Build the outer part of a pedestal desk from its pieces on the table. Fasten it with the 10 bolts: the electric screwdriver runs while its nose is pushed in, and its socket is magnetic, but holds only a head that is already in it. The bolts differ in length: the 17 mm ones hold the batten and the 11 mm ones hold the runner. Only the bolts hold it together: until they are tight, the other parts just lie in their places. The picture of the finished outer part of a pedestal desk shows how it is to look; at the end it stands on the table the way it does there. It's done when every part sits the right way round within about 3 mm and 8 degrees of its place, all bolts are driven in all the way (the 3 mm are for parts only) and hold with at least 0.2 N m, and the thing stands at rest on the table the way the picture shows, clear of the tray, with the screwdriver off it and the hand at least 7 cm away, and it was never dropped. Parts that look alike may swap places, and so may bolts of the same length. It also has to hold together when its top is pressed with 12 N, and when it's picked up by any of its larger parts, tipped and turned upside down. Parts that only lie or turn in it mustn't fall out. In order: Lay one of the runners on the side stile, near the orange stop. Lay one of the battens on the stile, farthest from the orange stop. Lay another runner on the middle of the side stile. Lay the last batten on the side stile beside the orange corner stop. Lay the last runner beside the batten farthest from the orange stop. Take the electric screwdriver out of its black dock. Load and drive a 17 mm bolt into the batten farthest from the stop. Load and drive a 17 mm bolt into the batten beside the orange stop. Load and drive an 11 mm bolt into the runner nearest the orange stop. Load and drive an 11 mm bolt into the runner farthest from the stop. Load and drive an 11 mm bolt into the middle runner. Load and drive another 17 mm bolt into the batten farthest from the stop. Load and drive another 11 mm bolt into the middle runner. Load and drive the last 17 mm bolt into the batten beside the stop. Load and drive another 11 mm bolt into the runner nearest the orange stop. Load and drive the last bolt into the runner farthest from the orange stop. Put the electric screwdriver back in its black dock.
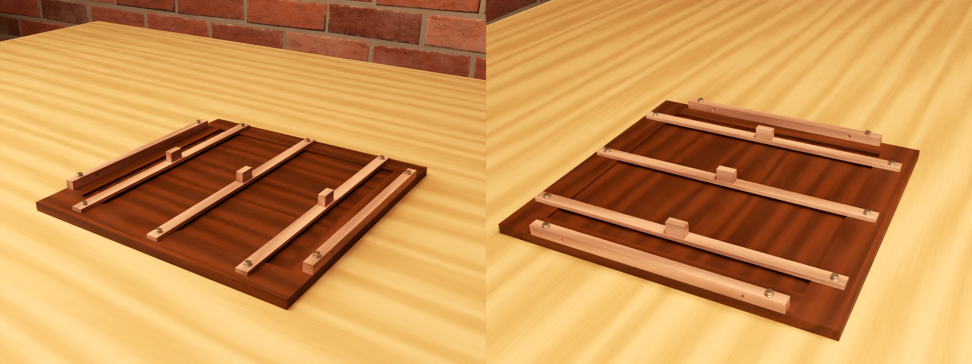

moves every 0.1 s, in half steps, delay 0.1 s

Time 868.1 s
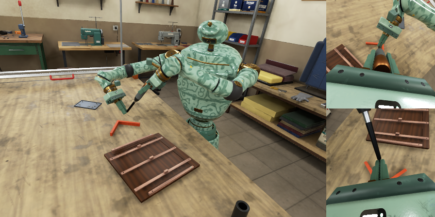C527 R463622475560570461452492413002e450591565 L482585467435571527535496594030e586572455

L505498507458570518500
L504500505464560517500
R500498500 L503498501488522507500
L501496502507490497500
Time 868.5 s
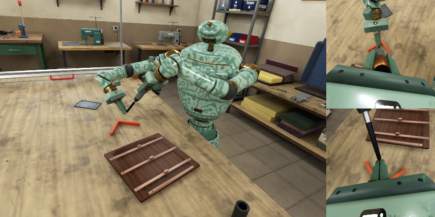C527 R463622475560570461452492413001e450591565 L483586467442573536573527562030e582573458

L503496501509486496500
hold
hold
hold
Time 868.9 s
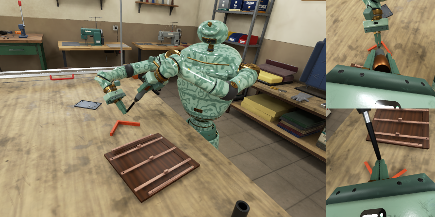C527 R463622475560569461452492413001e450591565 L483586467441572535570525567030e583574457

hold
hold
hold
hold
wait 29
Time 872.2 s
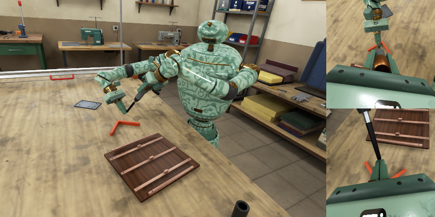C527 R463622475560569461452492413001e450591565 L483586467441572535570524567030e583573457

hold
hold
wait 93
R501500502500500500515
R501500502500500500511
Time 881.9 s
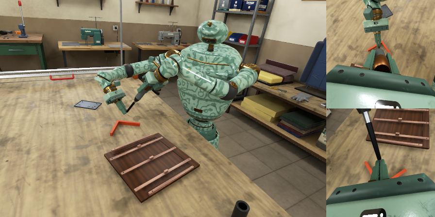C527 R463622475560569461452492413001e450591565 L483586467441573535570524567030e583573457

L501496502
hold
R499496503 L504494500
R492490508 L510486498
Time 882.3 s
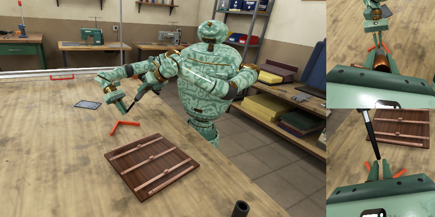C527 R463622475561569461452493413012e451591565 L483586467441573536570524567030e583573458

R479486518501500502500 L520480491499498498500
R462486533505502507500 L538480473499496492500
R448492551512504512500 L555488455498494486500e535474474
R435506562518506516500 L568498441498492481500
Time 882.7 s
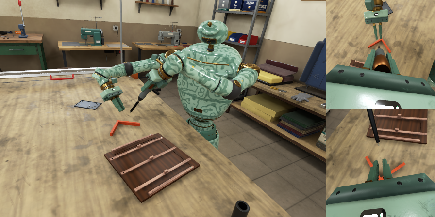C527 R456620480558572462451493413012e450589567 L489582463444575534570521568030e586571455

R429516569519506518503 L575506436498492479500
R429520574519508520500 L574512434495492478500
R432518575520508522495 L574516434494490476500
R433518572520508522500 L574518434494490476500
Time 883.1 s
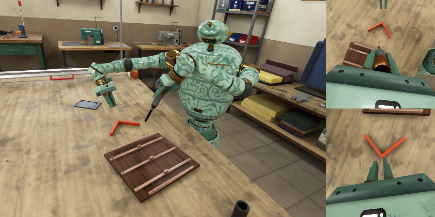C527 R441623495545585470447498415015e448584575 L505585449455584528568512572030e595567449

R434520569520508522500 L574518434495490478500
R430522571520508522500 L577518435495490478500
R428524572519510520500 L579516436493488479500
R430524571518510521500 L577516435493488479500
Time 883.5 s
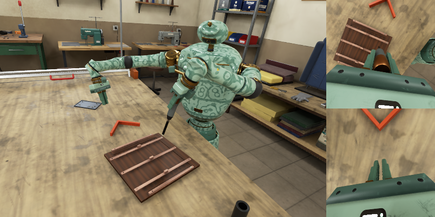C527 R426628511529594481442502419010e448580581 L521589435467592522563504577030e603564446

R428524572516508523500 L573520436493490479500
R430522571516508523500 L564522447494490481500
R432522570516510523500 L554522458494492485500
R440522563515508520500 L541524469495494489500
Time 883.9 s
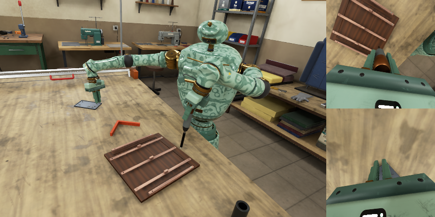C527 R410634526512599492436502423010e448579586 L535594423480597515557499582030e610563443

R452524551512506517500 L528526479497496493500
R467528536508504514500 L513522490
R481526521506504508500 L504512498
R491520510502502504500 L502502499
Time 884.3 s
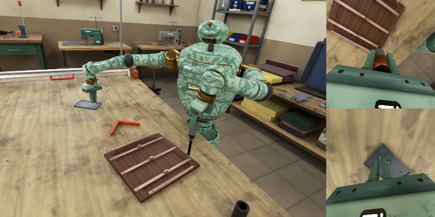C527 R401640536501600500433500426010e449579589 L540599419483598513555498583030e613565442

R499512503
R503504501
hold
hold
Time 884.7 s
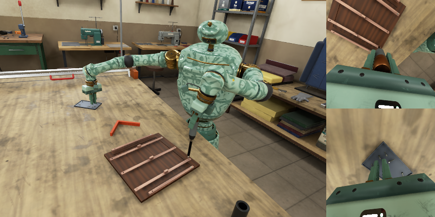C527 R400642536500600500432500427010e449580589 L540600419483598513555498583030e613566442

hold
hold
hold
hold
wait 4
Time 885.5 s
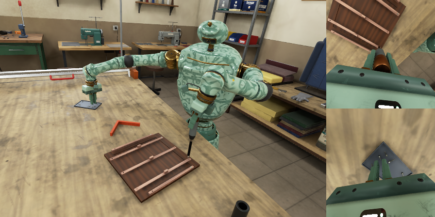C527 R400642536500600500432500427010e449580589 L540600419483598513555498583030e613566442

L501498502
hold
hold
hold
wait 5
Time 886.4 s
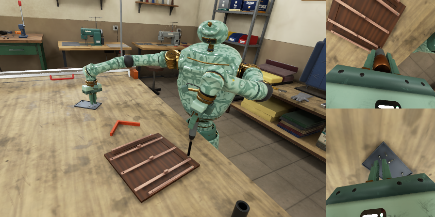C527 R400642536500600500432500427010e449580589 L540600419483598513555498583030e613566442

hold
hold
hold
hold
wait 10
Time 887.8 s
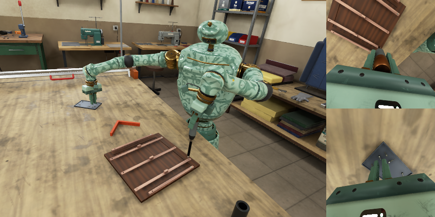C527 R400642536500600500432500427010e449580589 L540600419483598513555498583030e613566442

hold
hold
hold
hold
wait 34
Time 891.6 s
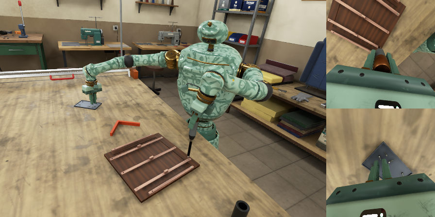C527 R400642536500600500432500427010e449580589 L540600419483598513555498583030e613566442

L502498499
L506500498
L506502498
L506502499
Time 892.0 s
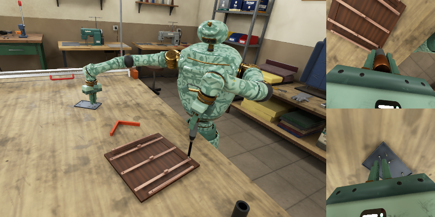C527 R400642536500600500432500427010e449580589 L541600418483598513555498583030e613566442

R500502500 L504502500
R500506500500498500500 L503502501
R501508502500496500500 L503500501
R503508501500496500500 L502500499
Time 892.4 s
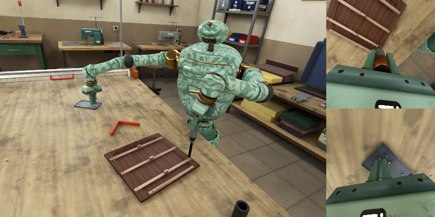C527 R400643536500600500433500426010e449580589 L541601418483598513555498583030e614567442

R503508501500496500500 L502500499
R501510502 L503502501
R501510502 L503502501
R500508500 L500504500
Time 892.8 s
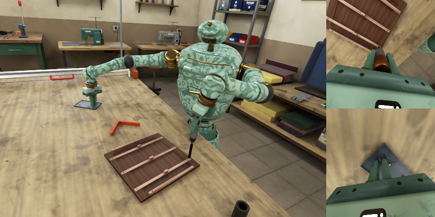C527 R400645536500600500435500424010e449581588 L541602418483598513555498583030e614567442

R500504500 L500504500
R501498502 L501496502
L501494502
hold
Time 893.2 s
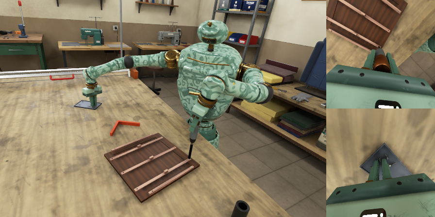C527 R400646536500600500435500424010e449581588 L541603418483598513555498583030e614568442

hold
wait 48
L501498502
L501500502
L500502504
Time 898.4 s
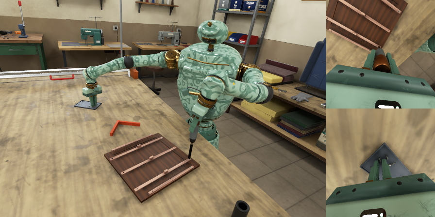C527 R400646536500600500435500424010e449581588 L541603418483598513555498583030e614568442

L499502507
R500500500 L499502503
L503502497
L505502496
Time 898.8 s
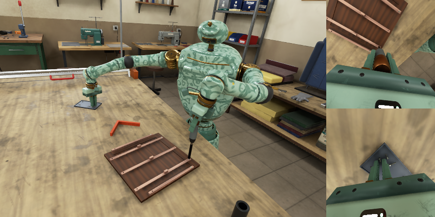C527 R400646536500600500435500424010e449581588 L541603418484598513555498583030e614568442

L505502496
L505502496
L505500496
L506500499
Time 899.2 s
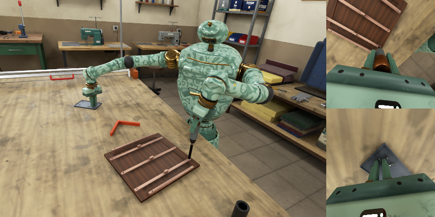C527 R400646536500600500435500424010e449581588 L542604417483597514555498583030e614568442

L506500504
L502500504
L496502502
L494502501
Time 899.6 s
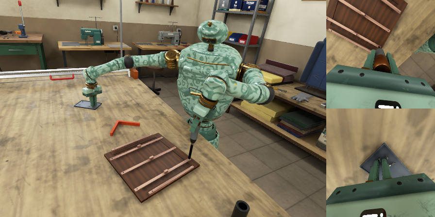C527 R400646536500600500435500424010e449581588 L542604418482598513555499583030e616569442

L494500501
L494500501
L496500500
L498500496
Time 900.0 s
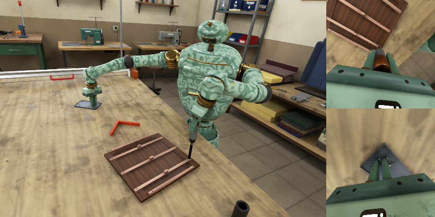C527 R400646536500600500435500424010e449581588 L541604418484598513555497583030e613568442

L502500495
L504500498
L503500503
L502500506
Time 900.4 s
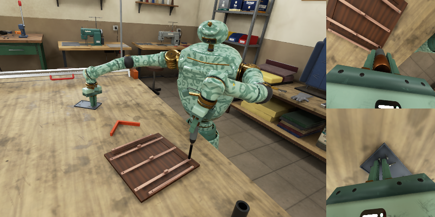C527 R400646536500600500435500424010e449581588 L541604417483598514555498583030e613568442

L502500506
L503500507
hold
L501500502
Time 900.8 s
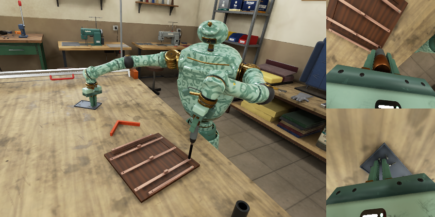C527 R400646536500600500435500424010e449581588 L542604418483598512555500583030e615569442

L498500496
hold
hold
hold
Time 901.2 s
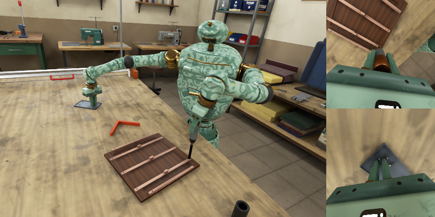C527 R400646536500600500435500424010e449581588 L541604418483598513555498583030e614568442

hold
hold
hold
hold
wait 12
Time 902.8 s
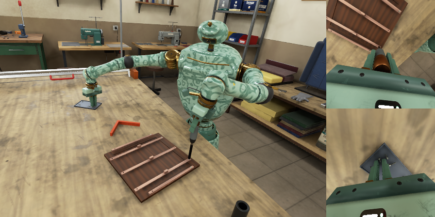C527 R400646536500600500435500424010e449581588 L541604418483598513555498583030e614568442

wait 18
L500502500
L500504500
L500506500
hold
hold
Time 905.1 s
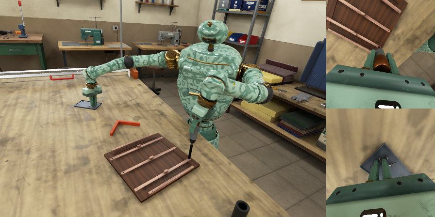C527 R400646536500600500435500424010e449581588 L541604418483598513555498583030e614568442

hold
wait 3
R500498500500500500490 L500506500
hold
hold
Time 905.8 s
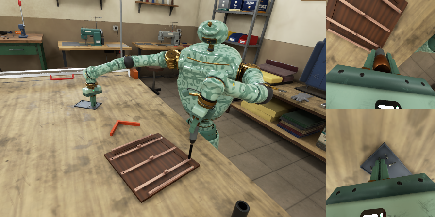C527 R400646536500600500435500424002e449581588 L541604418484598513555498583030e614569442

hold
hold
L503506501
hold
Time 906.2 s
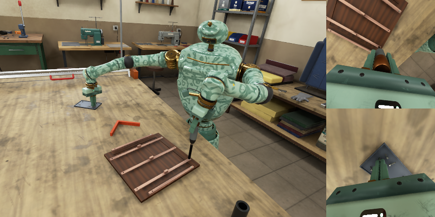C527 R400646536500600500435500424002e449581588 L541604418484598513555498583030e614569442

R502492499 L500506500
R502480499
R512466486498500496500
R526454465495500493500
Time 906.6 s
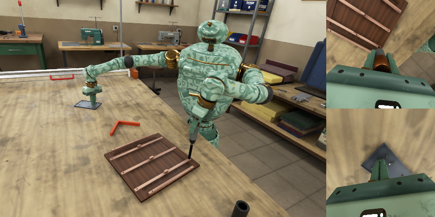C527 R400643536500600500435500424002e449581588 L541604418484598513555498583030e614569442

R542456445492500492500 L502506499
R553464436492498491500
R558470432491498489500 L500506500
R560474431490500487500
